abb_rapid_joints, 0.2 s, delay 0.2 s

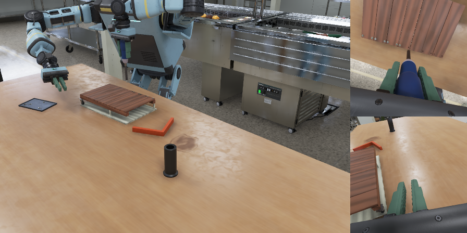R joints 116 45 -114 101 -139 -3 34, 590 -86 104, 46 79 -40, 88 -47 9, 12. L joints 143 37 -99 123 -72 85 71, 394 128 231, 1 0 -100, -21 -98 -1, 34. Torso joints 378. Base. Camera 1590 935 619, -81 -38 -44, -42 91 0
T_ROB_R: MoveAbsJ [115.9,45.1,-114.2,100.7,-138.7,-2.9,34.2], vmax, fine, tool0;
T_ROB_R: g_MoveTo 12.0;
T_ROB_L: MoveAbsJ [142.6,37.0,-98.6,123.0,-71.6,84.7,71.4], vmax, fine, tool0;
T_ROB_L: g_MoveTo 34.1;
Set_torso [378.2];
Set_base [0.0,0.0,0.0];

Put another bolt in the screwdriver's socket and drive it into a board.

T_ROB_R: MoveAbsJ [125.3,43.5,-119.5,102.9,-125.3,24.6,34.5], vmax, fine, tool0;
T_ROB_L: MoveAbsJ [142.5,37.0,-98.7,123.2,-71.6,84.8,71.5], vmax, fine, tool0;
T_ROB_L: g_MoveTo 20.1;
Set_base [0.1,0.1,0.0];
